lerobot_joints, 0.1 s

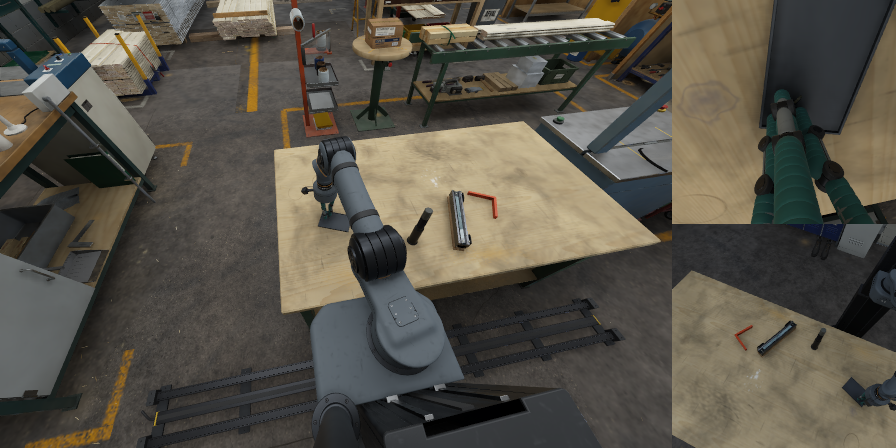R joints -10 3 75 71 -10 40 58, 657 82 16, 0 0 -100, -88 -48 0, 17. Torso joints 824. Base. Camera 10 156 886, 55 -10 -83, -18 -98 0
{"j1.pos": -10.3, "j2.pos": 3.2, "j3.pos": 74.5, "j4.pos": 71.1, "j5.pos": -10.5, "j6.pos": 39.8, "j7.pos": 58.0, "grip.pos": 14, "t1.pos": 823.5, "forward.pos": 0.0, "left.pos": 0.0, "turn_left.pos": 0.0}

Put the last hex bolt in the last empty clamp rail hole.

{"j1.pos": -10.4, "j2.pos": 3.2, "j3.pos": 74.5, "j4.pos": 71.2, "j5.pos": -10.5, "j6.pos": 39.8, "j7.pos": 58.0, "grip.pos": 6, "t1.pos": 823.5, "forward.pos": 0.0, "left.pos": 0.0, "turn_left.pos": 0.0}
